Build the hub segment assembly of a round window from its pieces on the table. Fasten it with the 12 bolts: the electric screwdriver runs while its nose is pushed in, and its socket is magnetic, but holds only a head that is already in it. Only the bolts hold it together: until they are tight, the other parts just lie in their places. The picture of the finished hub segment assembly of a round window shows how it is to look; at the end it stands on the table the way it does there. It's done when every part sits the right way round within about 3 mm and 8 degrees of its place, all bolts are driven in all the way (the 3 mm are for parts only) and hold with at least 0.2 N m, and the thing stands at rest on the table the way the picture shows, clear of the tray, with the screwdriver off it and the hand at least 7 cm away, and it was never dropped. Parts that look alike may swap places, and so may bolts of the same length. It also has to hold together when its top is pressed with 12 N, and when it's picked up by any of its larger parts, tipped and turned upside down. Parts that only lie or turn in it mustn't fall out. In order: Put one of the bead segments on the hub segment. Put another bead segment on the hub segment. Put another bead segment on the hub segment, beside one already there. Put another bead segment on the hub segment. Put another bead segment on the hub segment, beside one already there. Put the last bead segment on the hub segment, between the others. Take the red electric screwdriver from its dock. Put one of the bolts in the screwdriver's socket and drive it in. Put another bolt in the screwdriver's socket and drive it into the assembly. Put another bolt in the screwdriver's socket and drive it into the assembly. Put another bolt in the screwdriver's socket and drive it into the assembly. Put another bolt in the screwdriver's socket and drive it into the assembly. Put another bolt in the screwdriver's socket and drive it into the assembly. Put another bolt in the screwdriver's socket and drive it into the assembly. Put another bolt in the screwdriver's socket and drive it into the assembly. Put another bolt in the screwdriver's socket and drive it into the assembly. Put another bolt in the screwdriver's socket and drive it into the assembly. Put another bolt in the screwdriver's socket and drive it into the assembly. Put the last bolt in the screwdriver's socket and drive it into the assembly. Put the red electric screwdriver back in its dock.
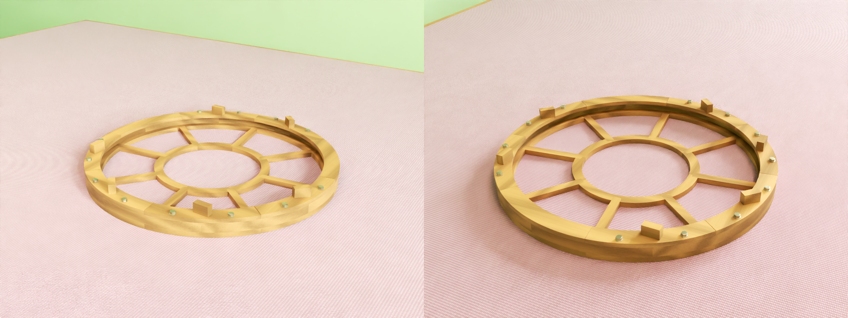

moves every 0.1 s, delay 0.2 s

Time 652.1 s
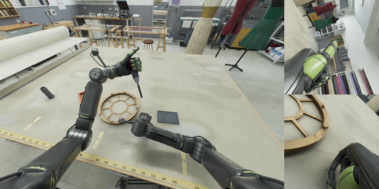C545 R497648329502600508527492596000t518541606i519553607m507545563r490543556l478542551e562616278 L498547351586464463455483412000t565405579i522467566m505468567r489469567l471455576e427607290 E500545

hold
R500500499
hold
hold
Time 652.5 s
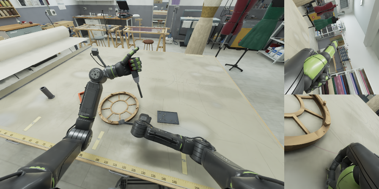C545 R497650329502600508527492596000t518541606i519553607m507545563r490543556l478542551e562617277 L498547351586464463455483412000t565405579i522467566m505468567r489469567l471455576e427607290 E500545

hold
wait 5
Rt500503498i501497498
Rt500501500i500499500
Rt500498500i500502500
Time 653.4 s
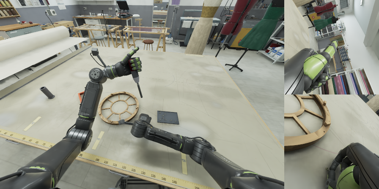C545 R497650329502600508527492596000t518541606i519553607m507545563r490543556l478542551e562617277 L498547351586464463455483412000t565405579i522467566m505468567r489469567l471455576e427607290 E500545

Rt500496500i499504500
Rt500495500i499505500
hold
Ri500501500
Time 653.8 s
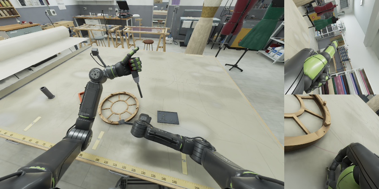C545 R497650329502600508527492596000t518539606i519555607m507545563r490543556l478542551e562617277 L498547351586464463455483412000t565405579i522467566m505468567r489469567l471455576e427607290 E500545

hold
R500497499
R500491499
R503486498i500501500m500499503r500499502l500499502
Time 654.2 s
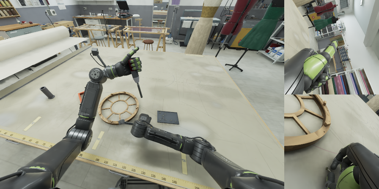C545 R497650329502600508527492596000t518536606i519558607m507545563r490543556l478542551e562617277 L498547351586464463455483412000t565405579i522467566m505468567r489469567l471455576e427607290 E500545

R510482495t500499500m500499506r500499504l500498503e509495505
R512484495r500497505l501498506
R507492497i500501501m500500506r500499506l500499504
Rm500500506r500500504l500500503
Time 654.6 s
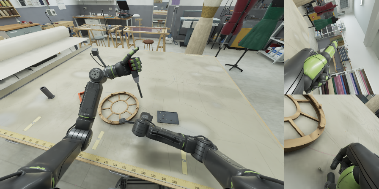C545 R500644328502600508527492596001t518535606i519559607m507544567r490542559l478540554e563616279 L498547351586464463455483412000t565405579i522467566m505468567r489469567l471455576e427607290 E500545

Rr500501503l500500502
Rr500500502
Rr500500502
Rm500500501l500500501
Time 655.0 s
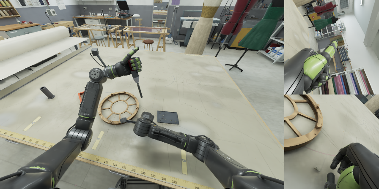C545 R501643327502600508527492596002t518535606i519559608m507543573r490541564l478540558e565615279 L498546351586464463455483412000t565405579i522467566m505468567r489469567l471455576e427607290 E500545

Rr500499501
hold
Rl501499501
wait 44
R500499499500499500500
R497503501500497500500
R493508504500495500500
R490511504500494500500
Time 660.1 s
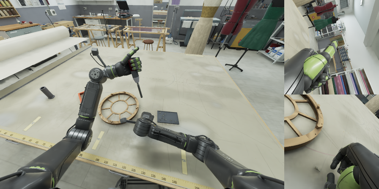C545 R500643328502600508526492596002t518535606i519559608m507543574r490540566l479539560e565615279 L498546351586464463455483412000t565405579i522467566m505468567r489469567l471455576e427607290 E500545

R490510502500493501500
R493508501500495501500
R497505500500498500500
R499502499
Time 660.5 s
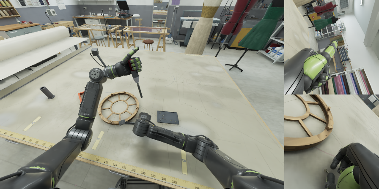C545 R496648329501600508517492598002t518535606i519559608m507543574r490540566l479539560e564615279 L498546351586464463455483412000t565405579i522467566m505468567r489469567l471455576e427607290 E500545

R500502499
R501502499
R501502500
R501502500t499499501
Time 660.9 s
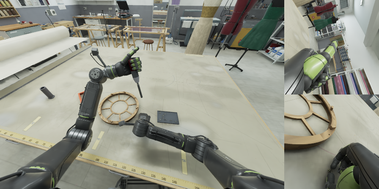C545 R496650330501600508516492598002t518535606i519559608m507543574r490540566l479539560e564615279 L498546351586464463455483412000t565405579i522467566m505468567r489469567l471455576e427607290 E500545

R501503500
Ri499501500
Rt500503501i500498500
Rt500502500i500498499l500500499
Rt501504499i501495498m500500497r500501498l500500498
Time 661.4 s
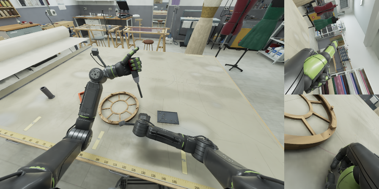C545 R495650330501600508516492598002t517535605i518559608m507543574r490540566l479539560e564616279 L498546352586464463455483412000t565405579i522467566m505468567r489469567l471455576e427607290 E500545

R501503500t501506498i501494497r500500497l501500497
Rt501506498m500500497r500500497
Rm500500497r500500497l501500497
R501501499t500502500i500499500m500500497r500500497
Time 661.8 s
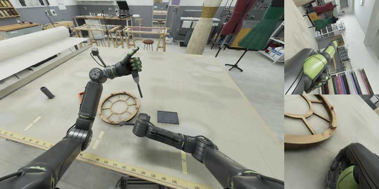C545 R495650330501600508516492598000t518539604i519554605m507543571r490540564l479539557e564616279 L498546352586464463455483412000t565405579i522467566m505468567r489469567l471455576e427607290 E500545

Rt500502500i500498500m500500497r500500497l500500498
Rt500503500i500497500m500500497r500500497l500500498
Rm500500497l500500498
R501500499t501504499i501496499m500500497r500501497l500501498
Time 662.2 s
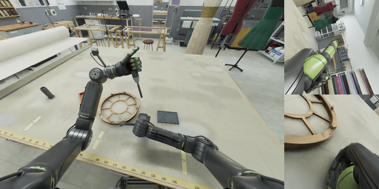C545 R495650330501600508516492598000t518540604i519554605m507544568r490540560l479539555e564616279 L498546351586464463455483412000t565405579i522467566m505468567r489469567l471455576e427607290 E500545

Rm500500497
R501500499m500501498l500501499
R500499499t500504499i500496498m500501498r499501499l500501499
R500498499i500495498
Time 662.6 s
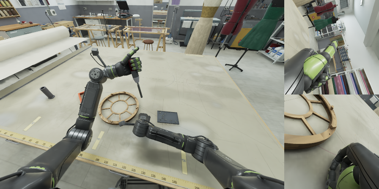C545 R496650330501600508516492598000t518540604i520553606m507544564r491541557l479540552e564616278 L498546351586464463455483412000t565405579i522467566m505468567r489469567l471455576e427607290 E500545

R500498499r499501499l500501499
R500497499r500501499l500501499
R501495499t500502500i500498499m500500501r500501500l500501500
R501491499i501497498m500500502r500501501l500500501
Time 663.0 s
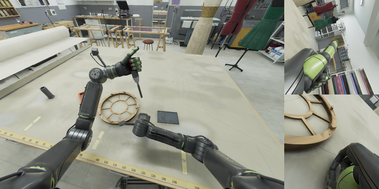C545 R496650330501600508516492598000t518540605i519553607m507545563r490542557l478541551e564616278 L498546351586464463455483412000t565405579i522467566m505468567r489469567l471455576e427607290 E500545

R501487499t501503499r500500502
R500486499t501504498i501496497
R500489499i501495497
R500494499t501505498r500501499
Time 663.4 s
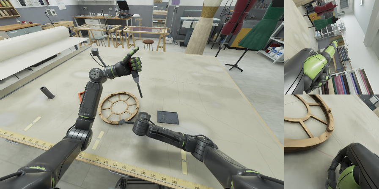C545 R496646330501600508516492598000t518540605i519553607m507545565r490542558l478541552e564615279 L498546351586464463455483412000t565405579i522467566m505468567r489469567l471455576e427607290 E500545

Ri501494497m500500499
Rr500501498l500501499
Rt500505497m500500498
hold
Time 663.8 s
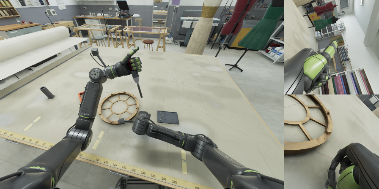C545 R496644330501600508516492598000t518541606i520553607m507545564r490543557l478541552e563615280 L498546351586464463455483412000t565405579i522467566m505468567r489469567l471455576e427607290 E500545

Ri501494496
hold
hold
hold
hold
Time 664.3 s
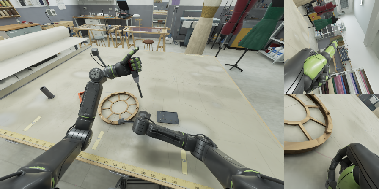C545 R496644330501600508516492598000t518540606i520553608m507545563r490543556l478542551e563615280 L498546351586464463455483412000t565405579i522467566m505468567r489469567l471455576e427607290 E500545

hold
hold
hold
hold
hold
Rt501506497
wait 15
R501496500500501504500e506498500
R503492500499502510500
R505488500498504516500
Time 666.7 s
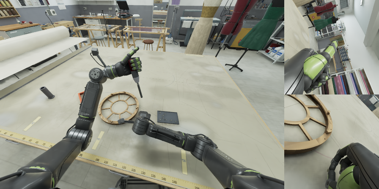C545 R496644330501600508516492598000t518541606i520553608m507545563r490543556l478542551e563615280 L498546351586464463455483412000t565405579i522467566m505468567r489469567l471455576e427607290 E500545

R506487499498505520500
R507486499498505523500
R507486499499506523500
R506486499499506523500e521504482
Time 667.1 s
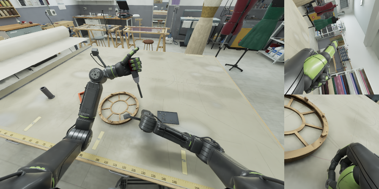C545 R497640330479598506523499597000t518541606i520553608m507545563r490543556l478542551e570616276 L498547351586464463455483412000t565405579i522467566m505468567r489469567l471455576e427607290 E500545

R505486499499505523500
R505486500499506523500
R505486500500506523500
R504487500500506523500
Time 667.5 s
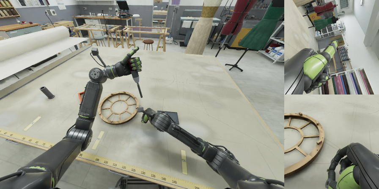C545 R498633330447585508529510595000t518541606i520553608m507545563r490543556l478542551e579617267 L498546351586464463455483412000t565405579i522467566m505468567r489469567l471455576e427607290 E500545

R504487500500506523500t502505497
R505488500501506523500e512502475
R506489500501506523500
R507489501501505522500
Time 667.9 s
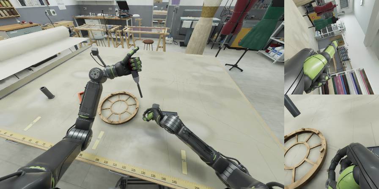C545 R499627331422561514533521592000t518541606i520553608m507545563r490543556l478542551e584620256 L498546351586464463455483412000t565405579i522467566m505468567r489469567l471455576e426607290 E500545

R509491502502505522500
R508493502501505518500
R506495501501504514500
R503496500501502508500
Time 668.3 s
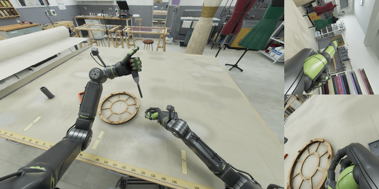C545 R502622332407531522531530590000t519540606i520553607m507545563r490543556l478542551e588620245 L498546351586464463455483412000t565405579i522467566m505468567r489469567l471455576e426607290 E500545

hold
hold
hold
hold
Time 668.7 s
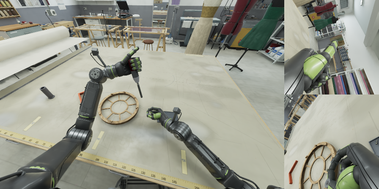C545 R504620332405518525530534589000t519540606i520553607m507545563r490543556l478542551e588621241 L498546352586464463455483412000t565405579i522467566m505468567r489469567l471455576e426607290 E500545

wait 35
Rt501505498
hold
hold
Ri500494495
hold
R496491502500500499500i501494496
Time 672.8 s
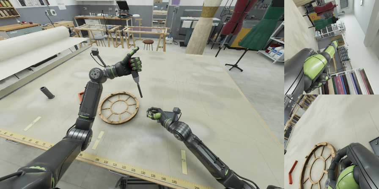C545 R504620332405519525530534589000t519540606i520553608m507545563r490543556l478542551e588621241 L498546351586464463455483412000t565405579i522467566m505468567r489469567l471455576e426607290 E500545

R491479506499500498500
R489472509499500497500
R490471510499500497500e491498529
R491471510499499497500i500494495
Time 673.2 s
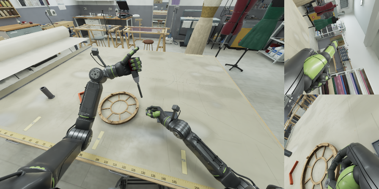C545 R502616334405520525531534589000t519540606i520553607m507545563r490543556l478542551e586622244 L498546352586464463455483412000t565405579i522467566m505468567r489469567l471455576e426607290 E500545

R491471509499499497500
R493480505
R497491501i501494496
hold
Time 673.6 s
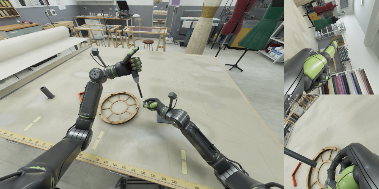C545 R498604339406525524532534589000t519541606i519553607m507545563r490543556l478542551e582620257 L498546351586464463455483412000t565405579i522467566m505468567r489469567l471455576e427607290 E500545

hold
hold
Rt500505497
hold
hold
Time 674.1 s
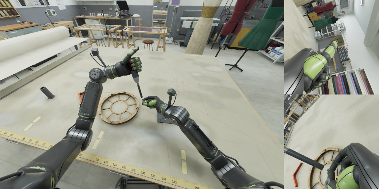C545 R497602339406525524532534589000t519541606i519553607m507545563r490543556l478542551e581620259 L498546351586464463455483412000t565405579i522467566m505468567r489469567l471455576e427607290 E500545

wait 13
Rt499505498
hold
hold
hold
Rt500505497
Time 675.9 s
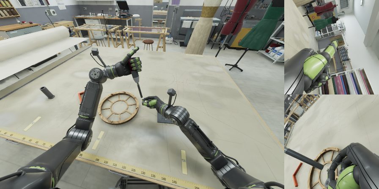C545 R497602339406525524532534589000t519541606i519553607m507545563r490543556l478542551e581620259 L498546351586464463455483412000t565405579i522467566m505468567r489469567l471455576e427607290 E500545

hold
R500499499501500500500
R500497500503499500500
R500496500505499499500
R499495501506498499500
R498494501506498500500
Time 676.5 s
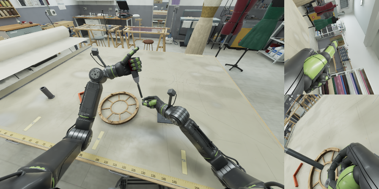C545 R497601339406525524531532589000t519541606i519553607m507545563r490543556l478542551e581620259 L498546351586464463455483412000t565405579i522467566m505468567r489469567l471455576e427607290 E500545

R499494501504499500500
R499496500
R499497499t499505497
R500498498
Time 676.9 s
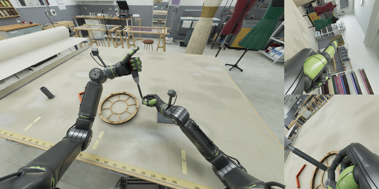C545 R497599340406524524530525592000t519541606i519553607m507545563r490543556l478542551e582620259 L498546351586464463455483412000t565405579i522467566m505468567r489469567l471455576e426607290 E500545

hold
R501499500
hold
R499500500
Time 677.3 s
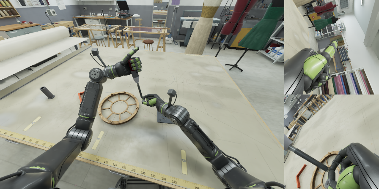C545 R497599340406524524530525592000t518541606i519553607m507545563r490543556l478542551e582620259 L498546351586464463455483412000t565405579i522467566m505468567r489469567l471455576e427607290 E500545

hold
R498499498
R499499498
hold
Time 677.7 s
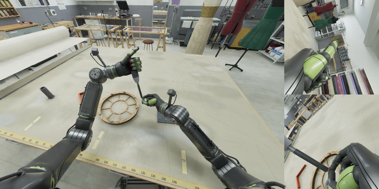C545 R497599341406524524530525592000t518541606i519553607m507545563r490543556l478542551e582620260 L498546351586464463455483412000t565405579i522467566m505468567r489469567l471455576e426607290 E500545

R501498499
R501496500
hold
hold
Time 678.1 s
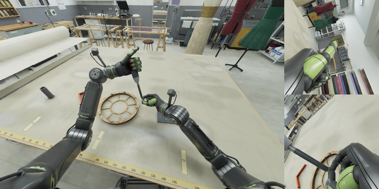C545 R496599340406524524530525592000t518541606i519553607m507545563r490543556l478542551e582620259 L498546351586464463455483412000t565405579i522467566m505468567r489469567l471455576e427607290 E500545

hold
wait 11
R499500499t500504498i501495496
Rt500501499i500498498
Rt500499500i500501500
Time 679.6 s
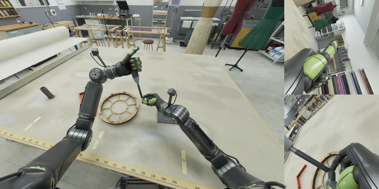C545 R497599341406524524530525592000t518541606i519553607m507545563r490543556l478542551e582620260 L498546351586464463455483412000t565405579i522467566m505468567r489469567l471455575e427607290 E500545

Rt500497500i500503500
Rt500495500i499505500
Rt500494500i499506500m500499505r500500503l500500502
Rm500499506r500500504l501498505
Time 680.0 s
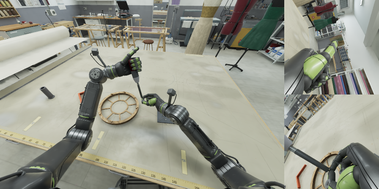C545 R496599341406524524530525592000t518539606i519554607m507545563r490543556l478542551e581620260 L498546351586464463455484412000t565405579i522467566m505468567r489469567l471455575e427607290 E500545

Rt500498501m499500506r500499503l501497505
R501498498t500499501m499500506r500498506l501498505
R507499496i500501500m500500505l500500502
R514500494m500499504r500500503l500500502
